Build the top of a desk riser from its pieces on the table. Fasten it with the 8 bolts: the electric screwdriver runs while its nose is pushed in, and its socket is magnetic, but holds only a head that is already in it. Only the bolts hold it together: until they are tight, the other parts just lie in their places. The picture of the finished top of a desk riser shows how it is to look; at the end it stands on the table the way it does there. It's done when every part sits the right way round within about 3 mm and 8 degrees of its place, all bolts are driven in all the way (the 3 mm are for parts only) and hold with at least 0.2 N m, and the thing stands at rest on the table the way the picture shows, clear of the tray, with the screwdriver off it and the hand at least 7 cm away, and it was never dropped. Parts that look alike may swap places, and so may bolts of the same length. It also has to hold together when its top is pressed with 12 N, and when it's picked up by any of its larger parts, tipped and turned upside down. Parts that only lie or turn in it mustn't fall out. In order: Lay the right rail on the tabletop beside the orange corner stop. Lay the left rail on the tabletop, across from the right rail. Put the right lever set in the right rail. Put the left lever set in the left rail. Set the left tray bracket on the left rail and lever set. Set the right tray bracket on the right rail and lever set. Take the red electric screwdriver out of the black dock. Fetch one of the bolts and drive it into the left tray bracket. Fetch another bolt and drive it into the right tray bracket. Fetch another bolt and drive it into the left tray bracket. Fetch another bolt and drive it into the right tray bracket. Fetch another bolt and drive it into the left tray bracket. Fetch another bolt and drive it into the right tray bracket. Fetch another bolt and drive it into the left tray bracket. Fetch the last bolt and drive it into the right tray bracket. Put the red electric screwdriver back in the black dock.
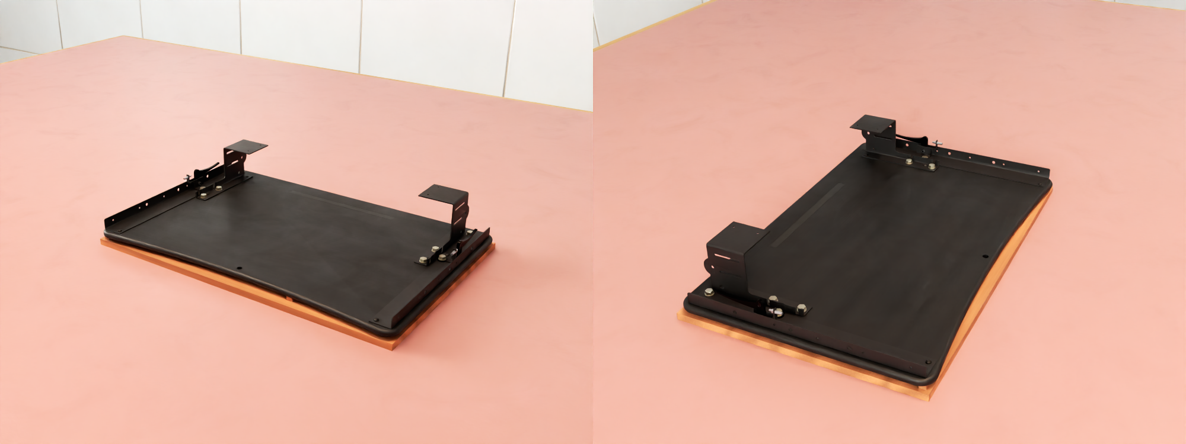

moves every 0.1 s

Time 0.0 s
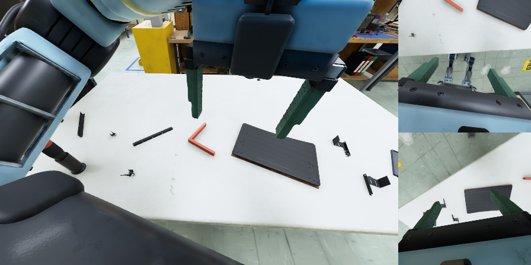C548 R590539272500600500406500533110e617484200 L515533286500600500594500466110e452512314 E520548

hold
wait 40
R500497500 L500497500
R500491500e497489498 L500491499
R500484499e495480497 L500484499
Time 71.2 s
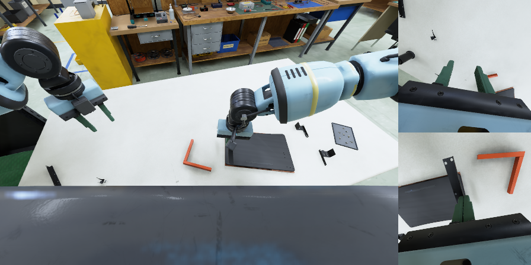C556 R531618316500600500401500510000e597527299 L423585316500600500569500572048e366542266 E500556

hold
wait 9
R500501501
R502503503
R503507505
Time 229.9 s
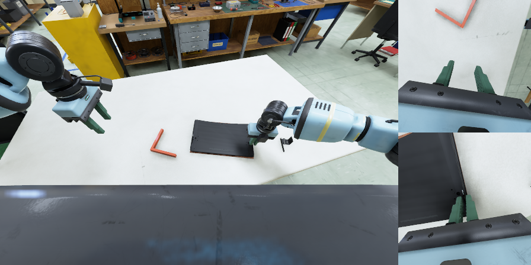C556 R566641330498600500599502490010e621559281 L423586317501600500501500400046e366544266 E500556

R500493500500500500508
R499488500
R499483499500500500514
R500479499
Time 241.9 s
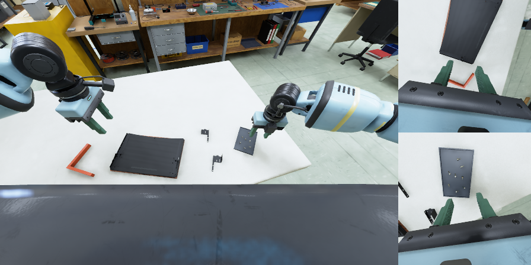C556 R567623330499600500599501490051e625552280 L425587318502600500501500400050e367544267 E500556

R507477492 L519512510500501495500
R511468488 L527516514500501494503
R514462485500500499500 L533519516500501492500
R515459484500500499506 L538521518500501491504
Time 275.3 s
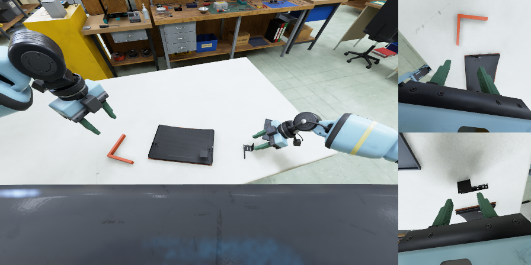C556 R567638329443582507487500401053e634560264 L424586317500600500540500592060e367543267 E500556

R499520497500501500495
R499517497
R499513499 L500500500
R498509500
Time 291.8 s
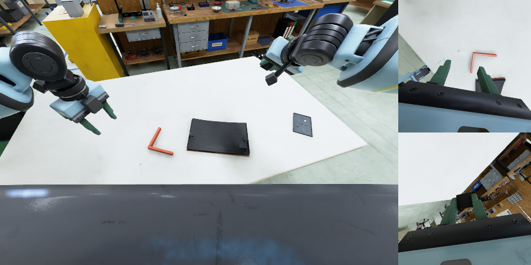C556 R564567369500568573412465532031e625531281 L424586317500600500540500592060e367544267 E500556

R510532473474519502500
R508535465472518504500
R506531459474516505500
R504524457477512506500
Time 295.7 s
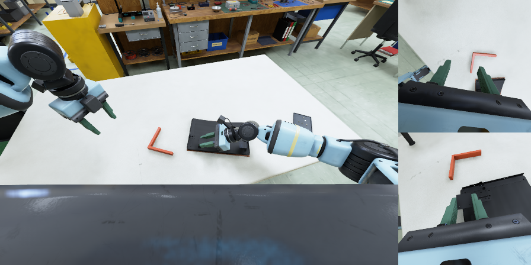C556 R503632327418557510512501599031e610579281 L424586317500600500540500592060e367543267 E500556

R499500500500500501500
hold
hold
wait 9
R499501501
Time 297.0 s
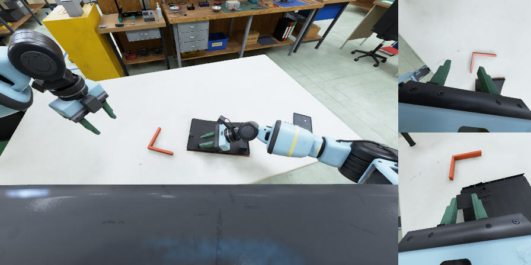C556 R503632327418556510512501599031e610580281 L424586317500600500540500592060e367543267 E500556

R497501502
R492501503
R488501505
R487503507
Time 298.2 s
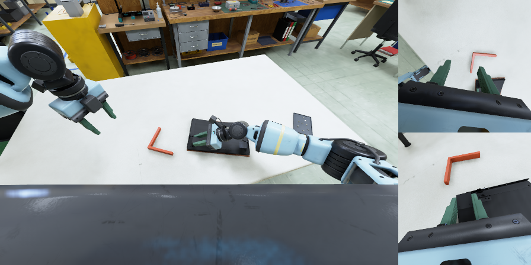C556 R496636331418556510513501599031e602583284 L424586317500600500540500592060e367543267 E500556

hold
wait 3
R500500500500500500508
hold
R500500501
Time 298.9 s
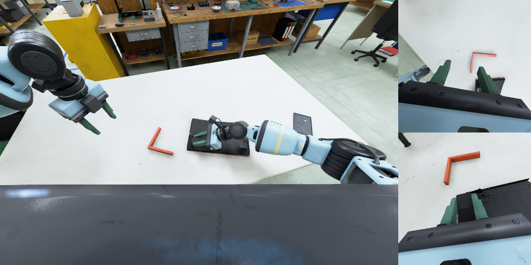C556 R496636331418556510513501599031e602583284 L424586317500600500540500592060e367543267 E500556

R500501501
R500501501500500500508
R500501500
R500501500
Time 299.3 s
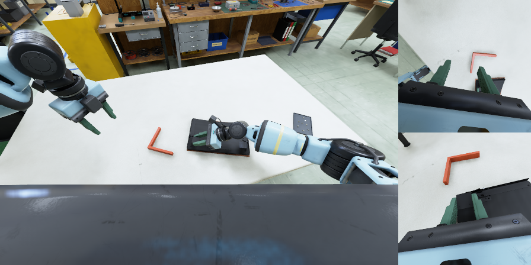C556 R496637331418556510513501599032e602584284 L424586317500600500540500592060e367543267 E500556

R499502500
hold
R500502500
R500502501500500500500
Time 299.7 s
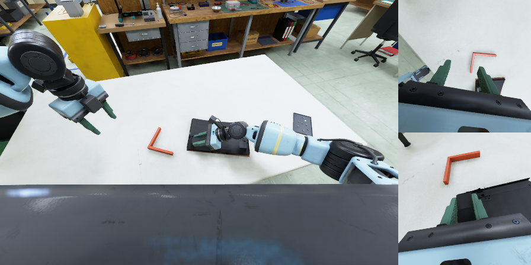C556 R495637331418556510513501599032e602584284 L424586317500600500540500592060e367543267 E500556

hold
R499502500
hold
R500502499
R501501499
hold
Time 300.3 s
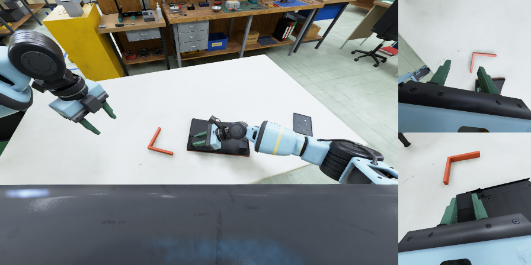C556 R495637331418556510513501599032e602584284 L424586317500600500540500592060e367543267 E500556

R500501500
hold
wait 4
R500501500500500500514
R500500500
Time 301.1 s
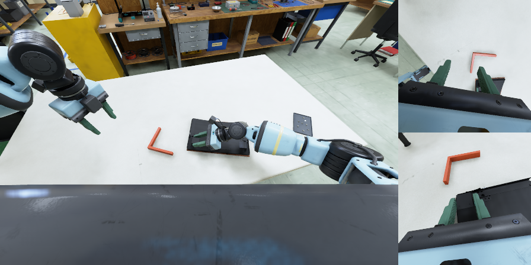C556 R495637331418556510512501599044e602584284 L424586317500600500540500592060e367543267 E500556

R500499500500500500497
R500498500500500500497
hold
R500500500500500500497
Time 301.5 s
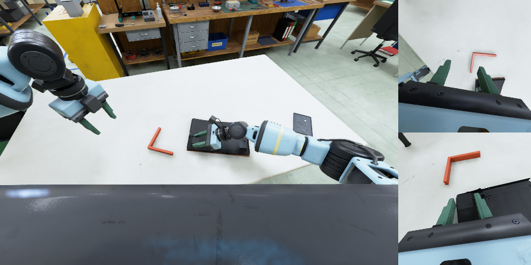C556 R495637331418556510512501599043e602584284 L424586317500600500540500592060e367543267 E500556

hold
hold
R500500500500500500497
hold
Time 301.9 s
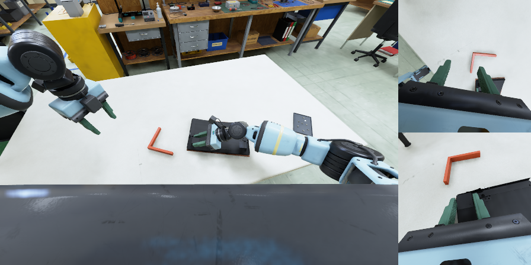C556 R495637331418556510512501599037e602584284 L424586317500600500540500592060e367543267 E500556

R500500500500500500497
hold
hold
hold
R500500500500500500504
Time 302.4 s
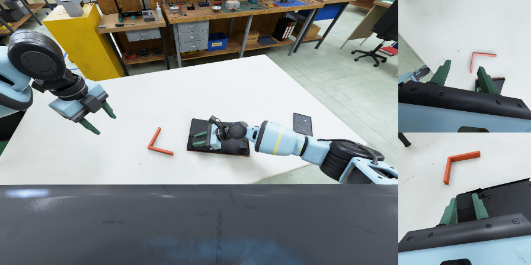C556 R495637331418556510512501599035e602584284 L424586317500600500540500592060e367543267 E500556

hold
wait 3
R501499500
R503497500500500500505
R505494500
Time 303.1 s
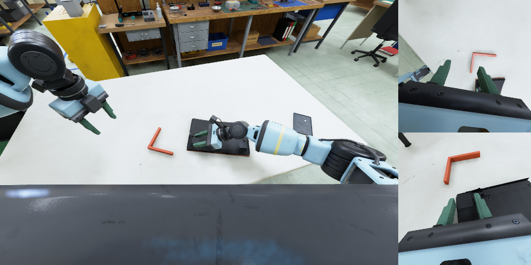C556 R496636331418556510512501599043e602584284 L424586317500600500540500592060e367543267 E500556

R505490500500500500514
R507483499e510487503
R508479499500500500516
R507477499
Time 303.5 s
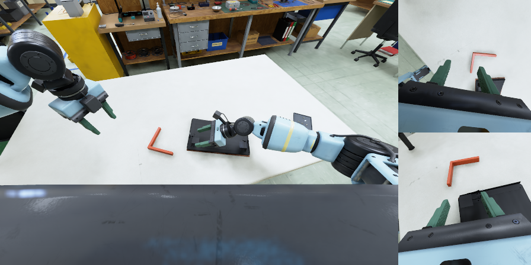C556 R499629330418556510513501599070e607579284 L424586317500600500540500592060e367543267 E500556

R505479499500500500508
R503485499
R502491499
hold
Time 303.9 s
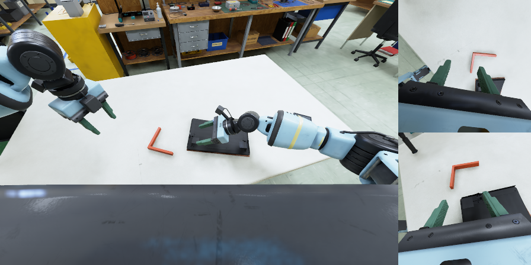C556 R501622330418556510513501599078e610575284 L424586317500600500540500592060e367543267 E500556

R500499500
hold
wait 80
L500499500
L500495500
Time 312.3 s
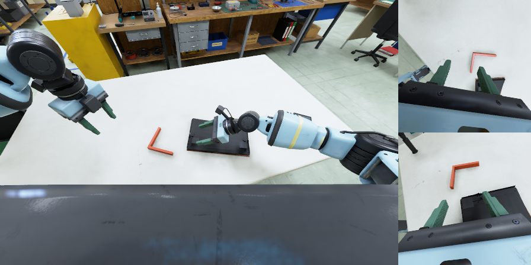C556 R501622330418556510513501599078e610575284 L424585317500600500540500592060e367543267 E500556

L500490500
L500486500
L500483500
L501484501
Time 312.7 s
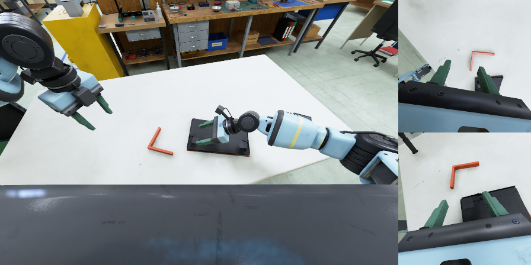C556 R501622330418556510513501599078e610575284 L424579317500600500540500592060e367542267 E500556

L501488500
L500494500
hold
hold
L500500500
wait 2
B499501500
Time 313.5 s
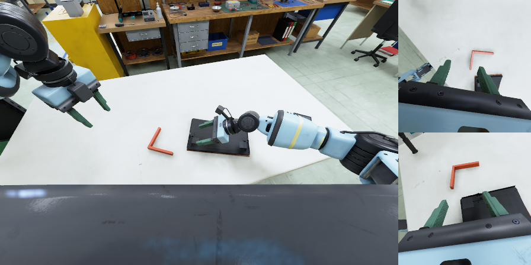C556 R501622330418556510513501599078e610575284 L424577317500600500540500592060e367541268 E500556

B497505500
B494509500
B490513500
B488517500
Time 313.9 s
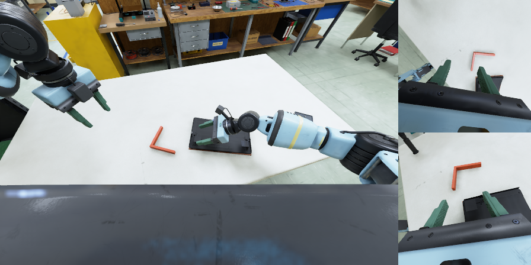C556 R501622330418556510513501599078e609575284 L424577317500600500540500592060e367541268 E500556

B486521500
B483524500
B481527500
B479529500
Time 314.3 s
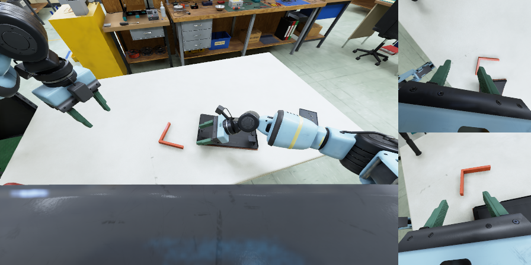C556 R501622330418556510513501599078e608575283 L424577317500600500540500592060e366541267 E500556

B477531500
B476533500
B475535500
B475537500
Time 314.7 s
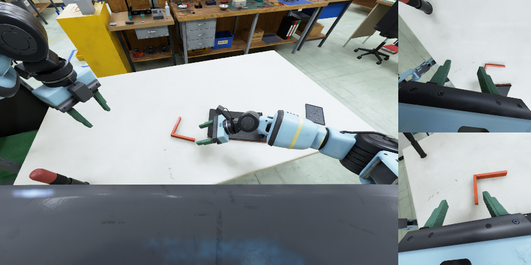C556 R501622330418556510513501599078e609575284 L424577317500600500540500592060e367541268 E500556

B474538500
B473538500
B474537500
B474536500
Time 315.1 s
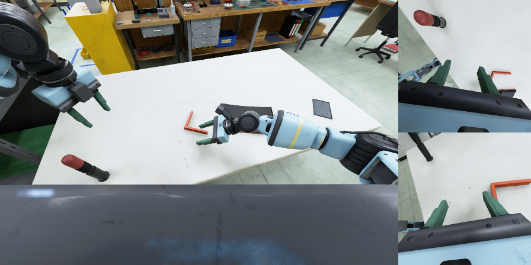C556 R501622330418556510513501599078e610575285 L424577317500600500540500592060e368541268 E500556

B475535500
L500500500 B476534500
B477532500
B479530500
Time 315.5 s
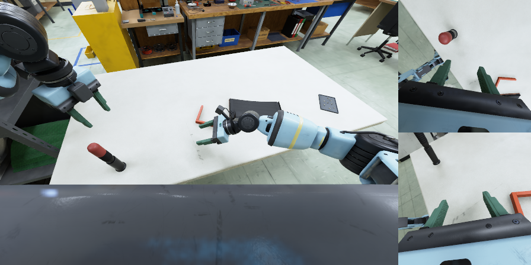C556 R501622330418556510513501599078e608575283 L424577317500600500540500592060e366541267 E500556

B481527500
B483524500
B485521500
B488518500
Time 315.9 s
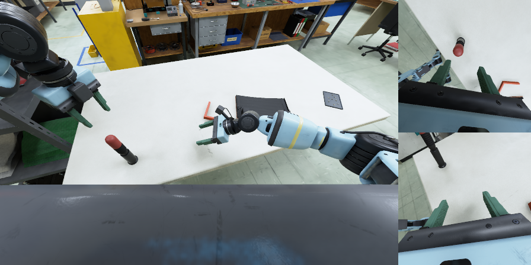C556 R501622330418556510513501599078e609575284 L424577317500600500540500592060e366541267 E500556

B490514500
B493510500
B496506500
hold
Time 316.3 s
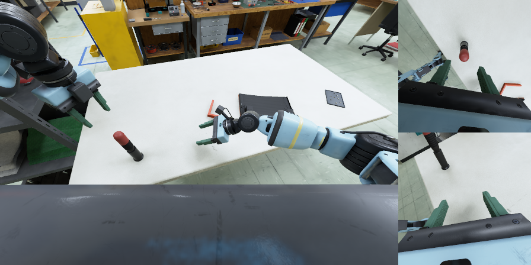C556 R501622330418556510513501599078e610575285 L424577317500600500540500592060e368541268 E500556

hold
hold
hold
hold
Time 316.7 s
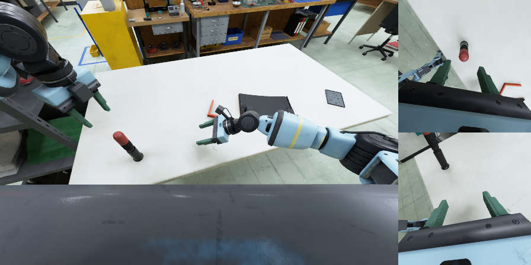C556 R501622330418556510513501599078e609575284 L424577317500600500540500592060e367541268 E500556

hold
hold
hold
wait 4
R503499499500499499503 L500503500500501500504
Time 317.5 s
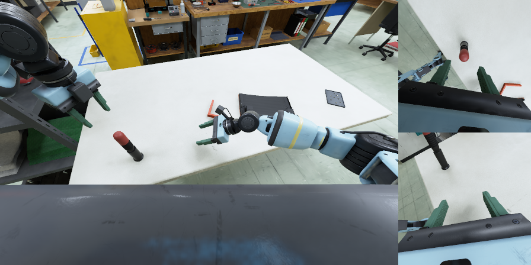C556 R501622330418556510512501599078e610575284 L424577317500600500540500592060e367541268 E500556

R507497498500499497500 L501508500500503500500
R514494497501497495497 L502513500500505500500
R523490496502495492500 L502517500500506500500
R531486495502493489497 L502517499500506500500
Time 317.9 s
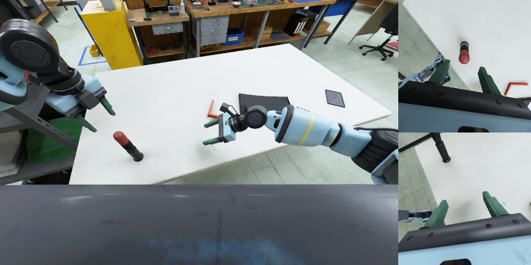C556 R507619329422562507508498600078e614571284 L425582317500600500546500589064e367543268 E500556

R538484493503492485500 L501514499500505500500
R542482492503491484497 L501510500500504500500
R545481492503490484500e518470493
R545480492503490484497
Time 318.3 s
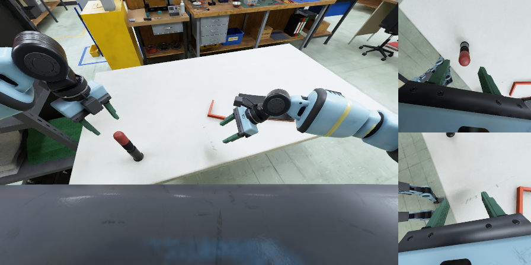C556 R528611325440580501492493599069e622559281 L425586317500600500551500586064e367544268 E500556

R545479491502490483500
R545480491502490483497
R546480492503490483500
R547480492503490483500
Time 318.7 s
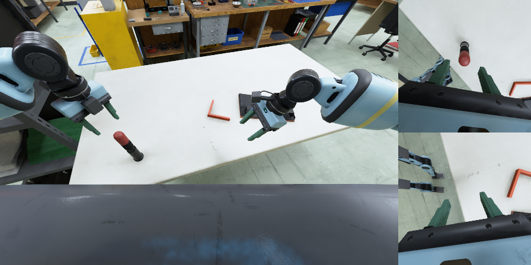C556 R548602321462593498476492597066e629549276 L425587317500600500551500586064e367544268 E500556

R546479492503491484500e512479488
R545478492502491484497
R545478492502490483496
R542478494503491484500
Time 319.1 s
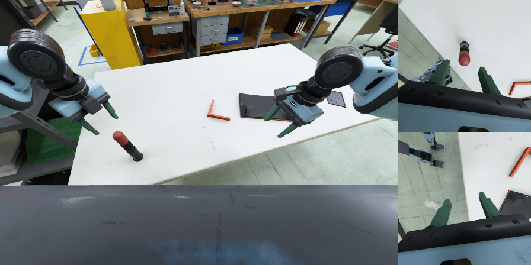C556 R568591317486599498461496592062e634540269 L425585316500600500551500586064e367544267 E500556

R536482495502492486500
R528487497501494490500
R519492498501496493500
R511495498501498496500
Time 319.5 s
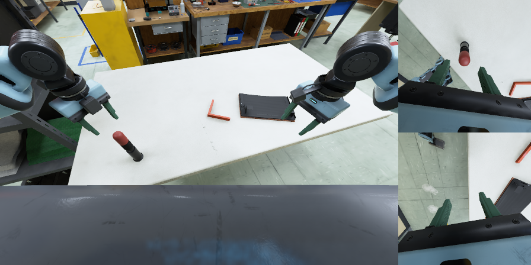C556 R579586316499600500454500589062e636537265 L425586316500600500551500586064e367544267 E500556

R505498499500499498503
hold
R500500501500500500497
R499500500
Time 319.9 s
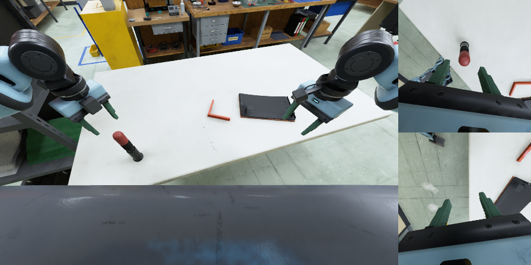C556 R579586316500600500453500588062e637537265 L425586316500600500551500586064e367544267 E500556

R499500500500500500497
R500500500
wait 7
L500501500
L501504499
